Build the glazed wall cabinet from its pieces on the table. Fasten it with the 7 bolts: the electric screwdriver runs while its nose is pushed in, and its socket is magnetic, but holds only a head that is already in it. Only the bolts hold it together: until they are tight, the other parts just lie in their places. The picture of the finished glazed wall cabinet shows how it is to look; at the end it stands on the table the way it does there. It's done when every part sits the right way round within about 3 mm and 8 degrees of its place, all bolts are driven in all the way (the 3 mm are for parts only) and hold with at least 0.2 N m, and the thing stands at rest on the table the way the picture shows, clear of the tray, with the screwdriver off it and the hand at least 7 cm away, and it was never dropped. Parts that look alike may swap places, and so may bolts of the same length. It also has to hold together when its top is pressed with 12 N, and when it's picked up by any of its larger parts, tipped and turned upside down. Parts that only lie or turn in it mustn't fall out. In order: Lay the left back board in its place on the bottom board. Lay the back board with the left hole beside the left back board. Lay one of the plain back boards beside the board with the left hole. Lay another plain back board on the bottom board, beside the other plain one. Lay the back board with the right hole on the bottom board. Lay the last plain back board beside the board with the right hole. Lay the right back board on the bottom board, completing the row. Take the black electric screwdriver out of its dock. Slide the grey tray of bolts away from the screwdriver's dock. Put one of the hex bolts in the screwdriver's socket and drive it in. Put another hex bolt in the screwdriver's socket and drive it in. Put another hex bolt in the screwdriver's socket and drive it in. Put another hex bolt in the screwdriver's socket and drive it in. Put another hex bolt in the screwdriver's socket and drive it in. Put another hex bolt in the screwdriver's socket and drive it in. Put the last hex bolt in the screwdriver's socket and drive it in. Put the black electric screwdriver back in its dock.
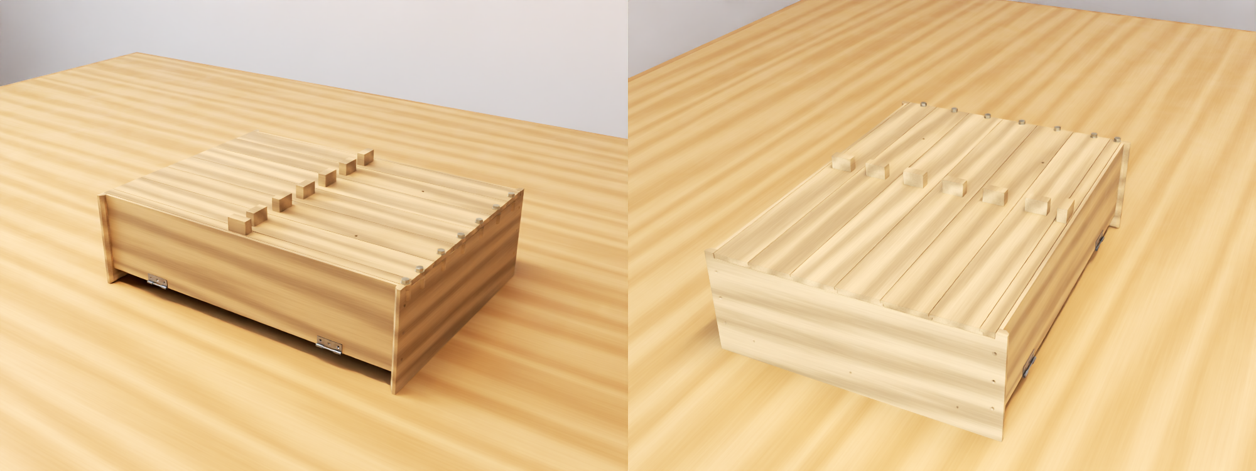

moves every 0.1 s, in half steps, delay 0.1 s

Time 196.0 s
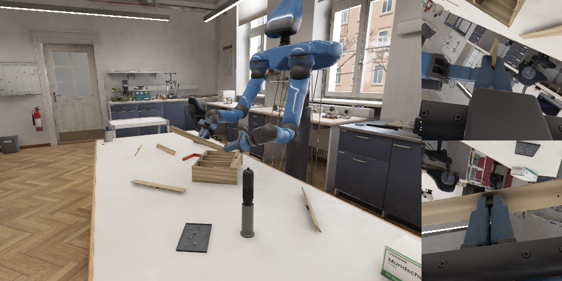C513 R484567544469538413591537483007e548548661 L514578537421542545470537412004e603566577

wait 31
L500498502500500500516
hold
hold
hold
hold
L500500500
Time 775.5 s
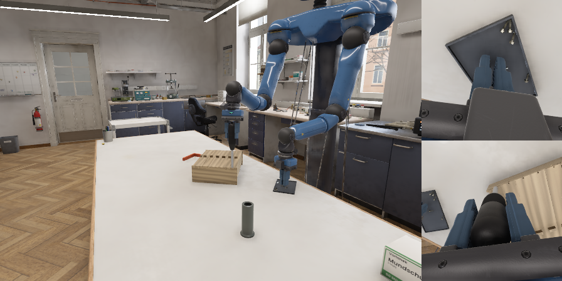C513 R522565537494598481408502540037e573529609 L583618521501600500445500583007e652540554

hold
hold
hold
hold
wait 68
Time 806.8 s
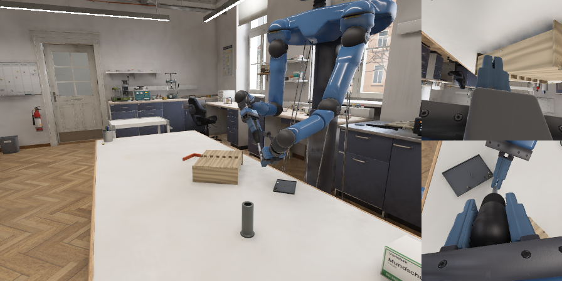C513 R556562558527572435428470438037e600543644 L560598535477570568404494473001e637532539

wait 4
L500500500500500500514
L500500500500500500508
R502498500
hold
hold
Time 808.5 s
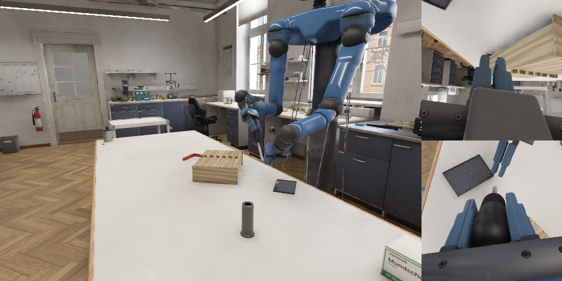C513 R556560558526572435427471438037e600543644 L565594529485573567401485494008e635531537

R457468488517532494500 L520518504482560518500
R440464472523544492500 L520518502482558518500
R435466466527550491500 L520518500482558520500
R433474464527554489500 L520518500482558520500
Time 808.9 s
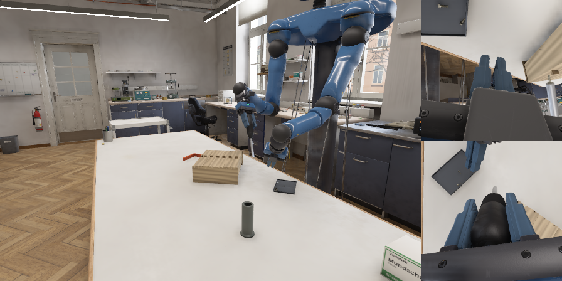C513 R544553554512581443410484459037e590542635 L569598530502581559412473540008e633530538

R433480464527554489500 L520518500482560518500
R433486466527554491500 L520518500482560518500
R433492469527552491500 L520516502482558520500
R435498470527552491500 L518516500482558520500
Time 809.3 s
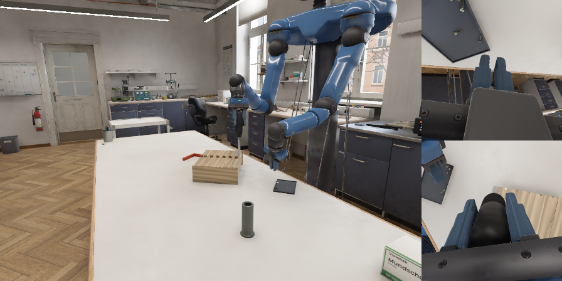C513 R529551546499592460400497496037e578536621 L573602530513589544443470577008e634532542

R437504466527554491500 L518518498482558520500
R447512469525546490500 L516518498482558520500
R460516478519534494500 L516518498482558518500
R473520489510522497500 L514518497482558518500
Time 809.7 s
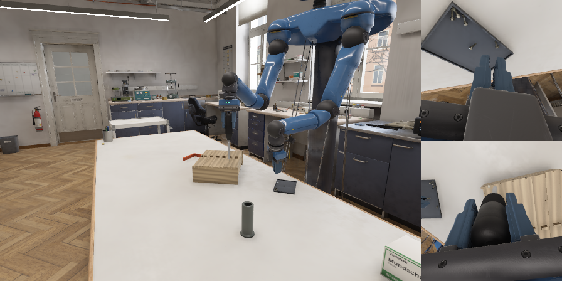C513 R517554539495598479405502530037e569527608 L577606529514596525487476596008e640536548

R488524497504510498500 L514518499482558520500
R498520502 L512516499482558520500
L512516499482558520500
L512522501484552517500
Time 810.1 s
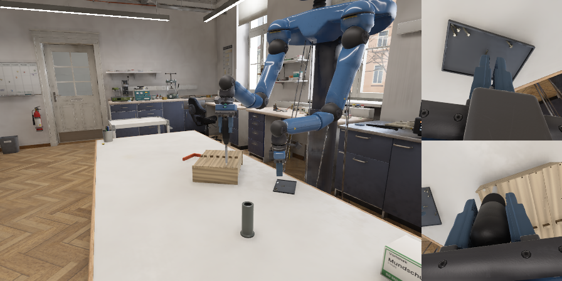C513 R515558539495598481406502535037e568527607 L579610529506600507533491594008e649539554

L510530501487540513500
R502498500 L506534499493524509500
L502534500498510504500
L500526502
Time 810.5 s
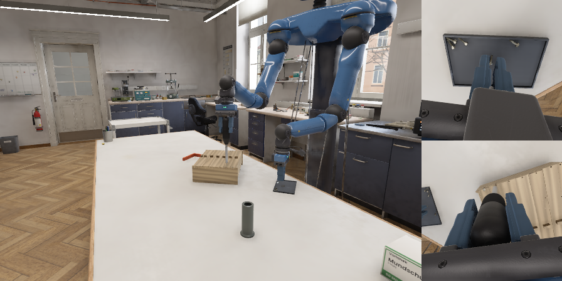C513 R515558539495598481406502534037e568527607 L581617528501600501552499585008e653541557

L500512502
hold
hold
hold
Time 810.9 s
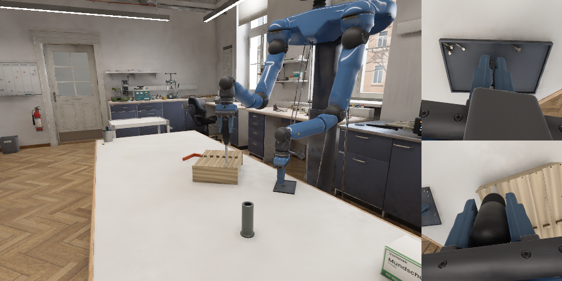C513 R515558539495598481406502534037e568527607 L581619529501600501552499585008e653541557

hold
L500498500
hold
hold
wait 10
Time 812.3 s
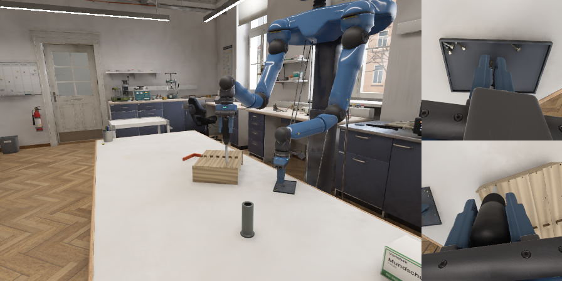C513 R515558539495598481406502534037e568527607 L581619529501600501552499586008e653541556

hold
hold
hold
hold
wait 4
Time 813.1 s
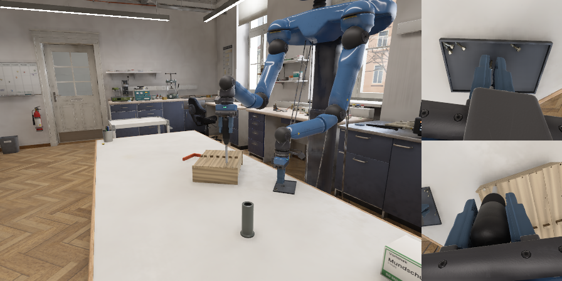C513 R515558539495598481406502534037e568527607 L581619529501600501552499586008e653541556

hold
hold
hold
hold
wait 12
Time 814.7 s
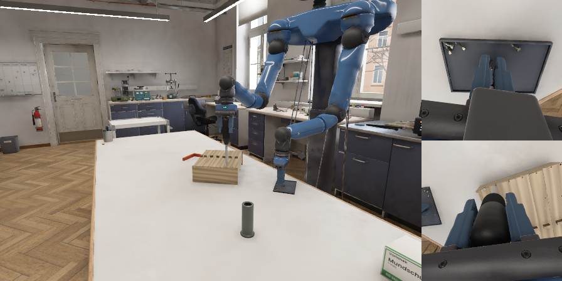C513 R515558539495598481406502534037e568527607 L581619529501600501552499586008e653541556

hold
hold
hold
hold
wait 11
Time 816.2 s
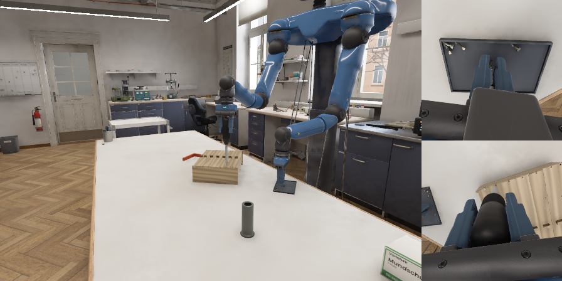C513 R515558539495598481406502534037e568527607 L581619529501600501552499586008e653541556

hold
hold
hold
hold
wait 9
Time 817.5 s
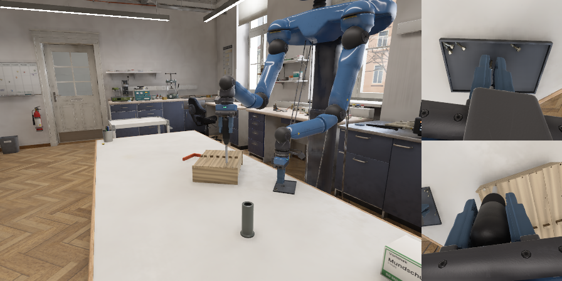C513 R515558539495598481406502534037e568527607 L581619529501600501552499586008e653541556

hold
hold
hold
hold
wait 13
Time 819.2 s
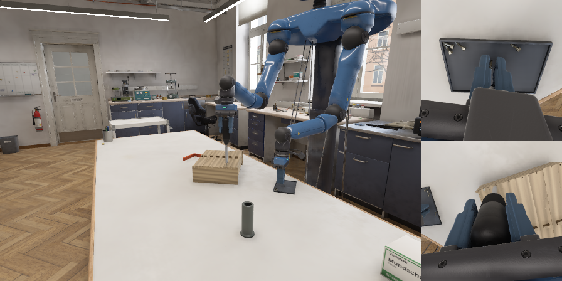C513 R515558539495598481406502534037e568527607 L581619529501600501552499586008e653541556

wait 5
R500498500
R500500498
R498502498
R498504498
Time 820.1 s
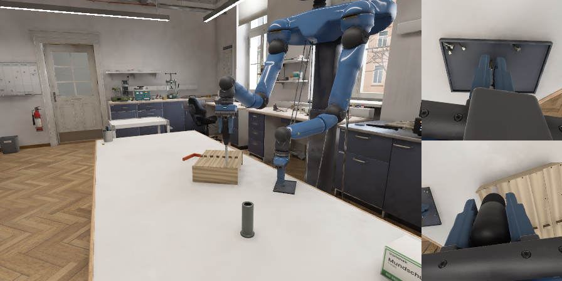C513 R515559538495598481406502534037e568527607 L581619529501600501552499586008e653541556

R500504500
R502504500
R502504502
R500502502
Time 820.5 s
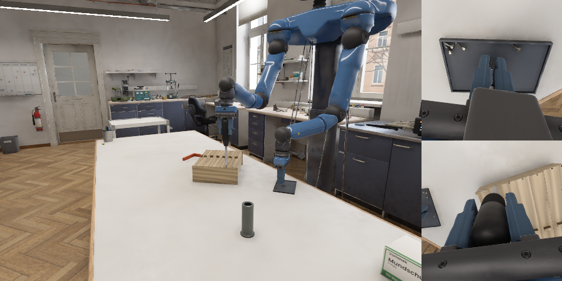C513 R515561538495598481406502534037e568527607 L581619529501600501552499586008e653541556

R500502502
R500504502
R500506502
hold
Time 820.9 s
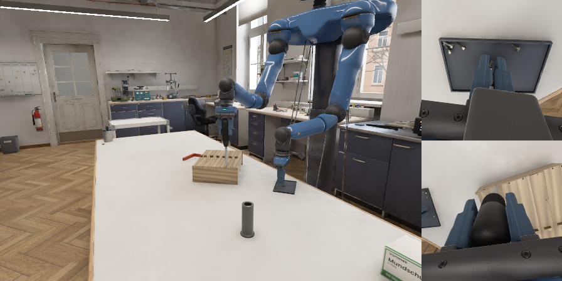C513 R515561539495598481406502534037e568527607 L581619529501600501552499586008e653541556

hold
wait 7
R502500500
R502496500
L500500500
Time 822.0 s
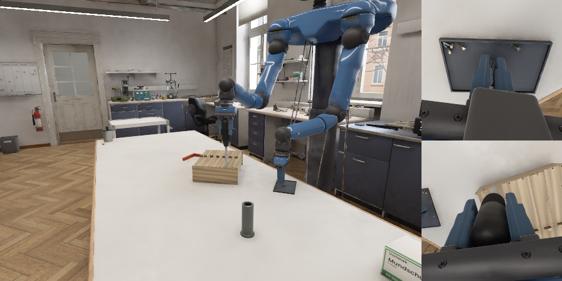C513 R515561538495598481406502534037e568527607 L581619529501600501552499586008e653541556

R500498502
hold
R500498502
R500500502
R500502502
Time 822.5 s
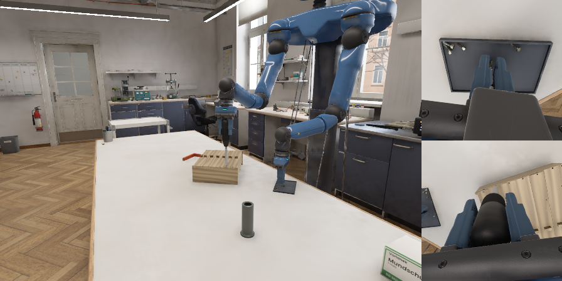C513 R515561539495598481406502534037e568527607 L581619529501600501552499586008e653541556

R500504502
R500506502
hold
hold
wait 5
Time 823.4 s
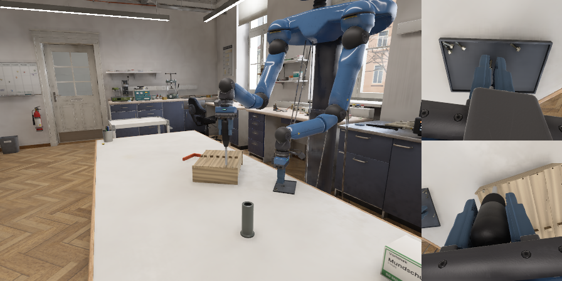C513 R515561539495598481406502534037e568527608 L581619529501600501552499586008e653541556

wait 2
R502502500
R504498498
R502498498
R498498498
R498498500
